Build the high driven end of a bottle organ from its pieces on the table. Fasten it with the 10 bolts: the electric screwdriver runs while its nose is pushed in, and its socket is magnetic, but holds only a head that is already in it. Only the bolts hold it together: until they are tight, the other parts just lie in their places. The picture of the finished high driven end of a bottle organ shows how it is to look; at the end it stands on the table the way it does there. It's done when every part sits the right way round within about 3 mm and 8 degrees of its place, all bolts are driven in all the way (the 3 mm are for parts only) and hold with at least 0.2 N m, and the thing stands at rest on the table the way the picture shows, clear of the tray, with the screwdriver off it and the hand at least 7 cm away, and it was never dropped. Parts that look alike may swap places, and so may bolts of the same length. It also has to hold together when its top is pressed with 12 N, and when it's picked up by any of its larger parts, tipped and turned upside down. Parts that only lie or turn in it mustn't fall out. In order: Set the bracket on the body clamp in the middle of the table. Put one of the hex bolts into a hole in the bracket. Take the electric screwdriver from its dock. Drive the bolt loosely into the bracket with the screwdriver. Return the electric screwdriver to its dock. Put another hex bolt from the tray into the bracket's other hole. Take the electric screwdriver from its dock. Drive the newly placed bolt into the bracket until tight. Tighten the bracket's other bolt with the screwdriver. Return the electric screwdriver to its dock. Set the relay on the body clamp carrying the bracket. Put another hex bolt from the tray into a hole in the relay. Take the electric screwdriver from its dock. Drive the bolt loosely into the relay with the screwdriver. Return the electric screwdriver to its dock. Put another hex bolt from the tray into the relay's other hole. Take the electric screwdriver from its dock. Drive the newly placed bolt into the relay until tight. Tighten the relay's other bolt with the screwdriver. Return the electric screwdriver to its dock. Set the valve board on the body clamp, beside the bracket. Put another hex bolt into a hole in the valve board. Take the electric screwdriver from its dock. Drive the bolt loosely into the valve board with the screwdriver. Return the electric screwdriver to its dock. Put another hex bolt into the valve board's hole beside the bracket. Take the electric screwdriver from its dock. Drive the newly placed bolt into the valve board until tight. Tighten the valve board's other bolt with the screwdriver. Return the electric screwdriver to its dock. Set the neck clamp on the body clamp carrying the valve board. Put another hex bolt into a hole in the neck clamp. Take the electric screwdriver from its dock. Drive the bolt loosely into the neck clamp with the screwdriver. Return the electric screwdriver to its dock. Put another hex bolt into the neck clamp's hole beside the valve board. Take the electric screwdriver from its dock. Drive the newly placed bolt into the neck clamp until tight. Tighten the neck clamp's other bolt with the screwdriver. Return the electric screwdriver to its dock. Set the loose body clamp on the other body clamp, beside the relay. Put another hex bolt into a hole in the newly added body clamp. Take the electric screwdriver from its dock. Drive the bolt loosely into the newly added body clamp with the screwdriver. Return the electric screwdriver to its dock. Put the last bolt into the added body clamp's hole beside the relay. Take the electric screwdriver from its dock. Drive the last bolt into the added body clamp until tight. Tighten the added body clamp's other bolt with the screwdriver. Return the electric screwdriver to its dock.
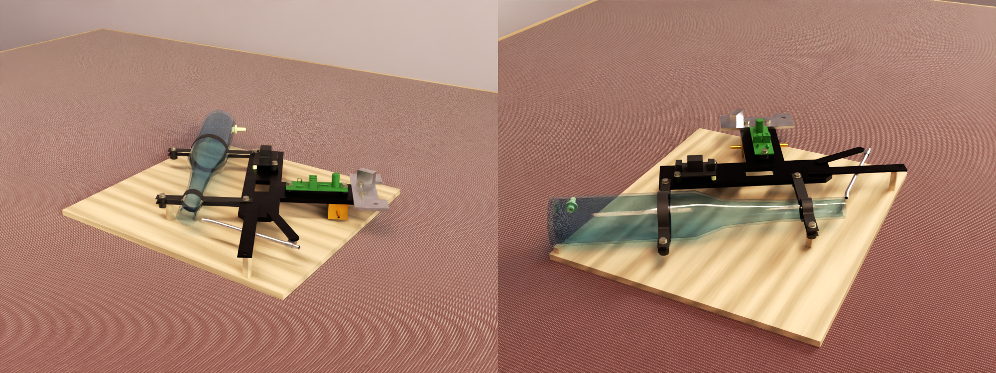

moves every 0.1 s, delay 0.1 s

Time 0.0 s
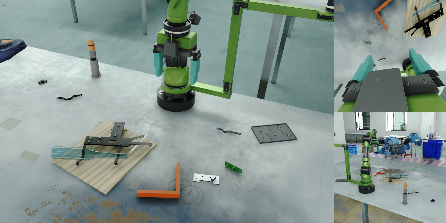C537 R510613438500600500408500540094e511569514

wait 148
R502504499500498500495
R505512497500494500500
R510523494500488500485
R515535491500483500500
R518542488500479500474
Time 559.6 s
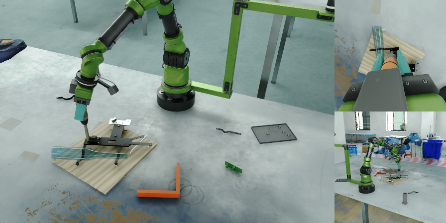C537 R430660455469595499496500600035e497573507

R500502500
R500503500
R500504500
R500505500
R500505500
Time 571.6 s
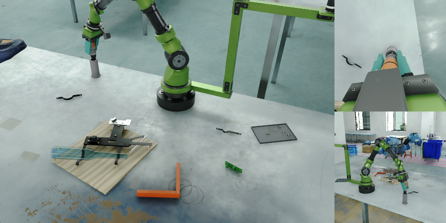C537 R410666588472595515548500588035e475576531

R499506500
R500502501
hold
hold
hold
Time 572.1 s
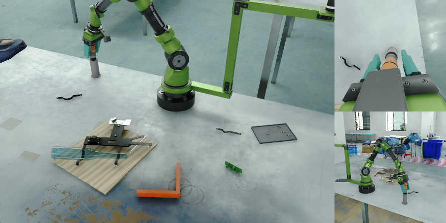C537 R409669588471595515547501588056e473577531

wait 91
R502495499
R505487499e507496496
R508477497500500500506
R510469495
R511466493500499499503
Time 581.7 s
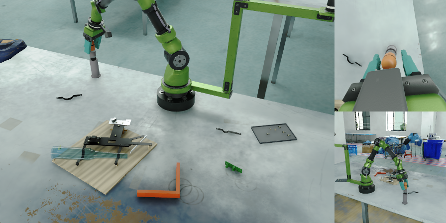C537 R412662587471595515547501588057e477575529

R510468490500499498500
R508472479502497496495
R504477463505494494500
R503483453507492492490
R505488450507492490497
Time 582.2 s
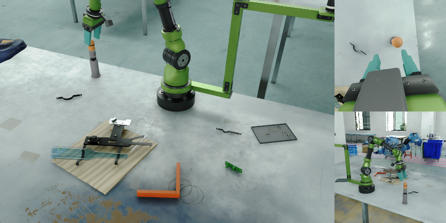C537 R416647578475595517543495590057e493569528

R507493450507492490500
R509497450507492490500
R511500450506492490496
R514501451505492490500
R516501451505492490493
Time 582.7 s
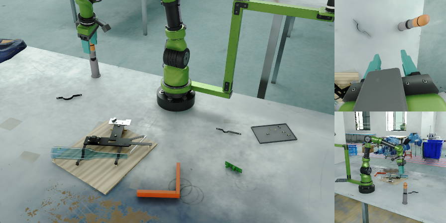C537 R421644549490595528525475594054e502567528

R517500449505492490500
R518501449505493490500
R520503451505493490500
R522505453504493490496
R524506454504493490500e501505475
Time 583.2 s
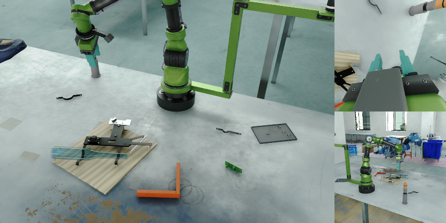C537 R432645523502593537506463593043e503568522

R525505454503493490500
R525503455503493490500
R525503455503493489496
R527505454503494489500
R530507455503494490500
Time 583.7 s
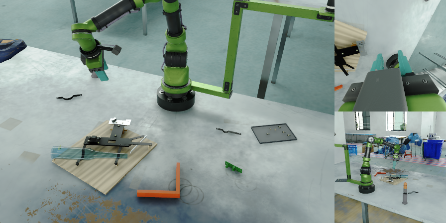C537 R446647498514588545487457589039e503571509

R532510458503494490500
R533510460502494490496
R534509461502494489500
R535508462502494489497
R537509463502494490500
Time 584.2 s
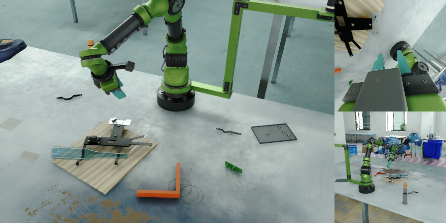C537 R464652476524582552468456584032e505577496

R538509464502495490500
R539510464502495489500
R539511466501495489496e506517477
R540512468501495489500
R540512470501495489500
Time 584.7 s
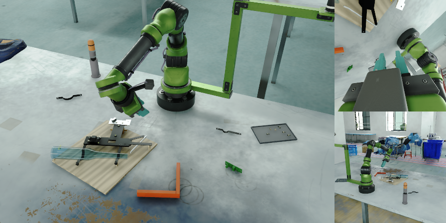C537 R485657458534574558452461578028e508584484

R541511470501495489500
R542511471501496489497
R543511473501496488500
R543513476500496488500
R542515478500496489500
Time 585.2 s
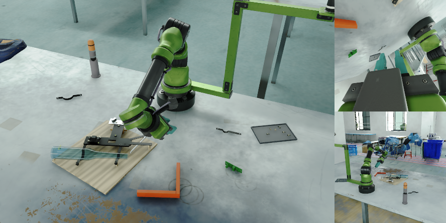C537 R508663443543564563438470572025e510594474

R543516480500496489500
R547516481500496488500e512525484
R549517481500497488500
R548518482500497488500
R544520483500497489500e504532485
